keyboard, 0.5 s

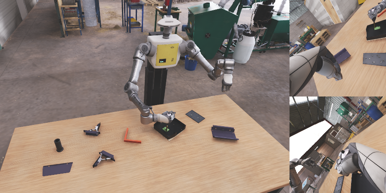R 265 950 1123, 75 -2 67, 67 -3 -75, 0, tips 22 61 117, 21 38 77, 6 37 76, -10 33 70. L 693 874 1325, 0 100 0, 14 0 99, 0, tips 19 -45 122, 20 -54 123, 7 -48 70, -11 -46 62. Base. Camera 1892, 2 58 81, 100 -4 0

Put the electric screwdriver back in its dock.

-
